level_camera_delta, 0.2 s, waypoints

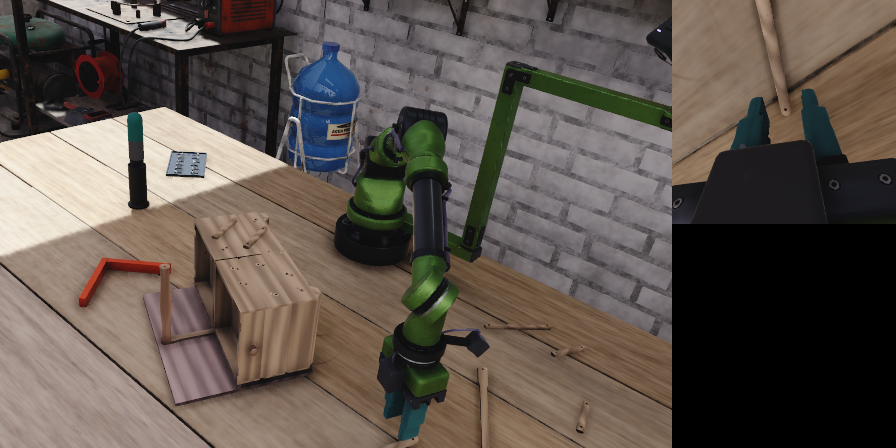R 170 655 623, 0 100 0, -43 0 90, 32. Camera 708, 6 49 87, 99 -12 0

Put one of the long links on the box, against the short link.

R501503497500501500500
